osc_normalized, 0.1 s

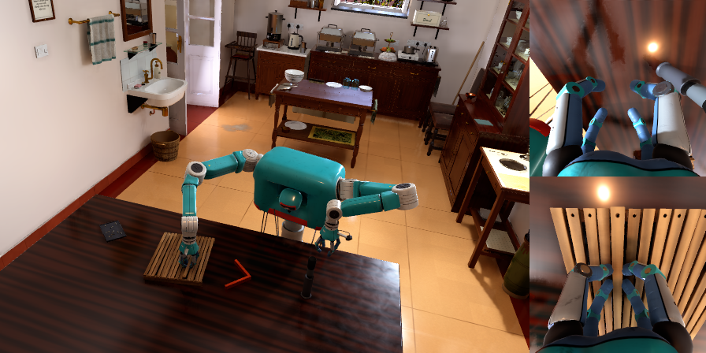R 589 -271 804, 8 2 -100, -38 -92 -5, 19, tips 0 -17 122, 16 0 123, 0 16 122, -17 0 123. L 301 269 930, 0 0 -100, 76 65 0, 49, tips 0 31 123, 32 0 123, 0 -31 123, -31 0 123. Base. Camera 1720 569 2069, -80 -36 -49, -45 89 8

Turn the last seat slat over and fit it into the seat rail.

[0.001, 0.003, 0.004, 0.000, 0.000, 0.000, 0.94, 0.000, 0.000, 0.000, 0.000, 0.000, 0.000, 0.000, 0.000, 0.006, -0.006, 0.000, 0.001, 0.000, 0.000, 0.000, 0.000, 0.000, 0.000, 0.22, 0.000, 0.000, 0.000, 0.000, 0.000, 0.000, 0.000, 0.000, 0.000, 0.000, 0.000, 0.000, 0.000, 0.000, 0.000]
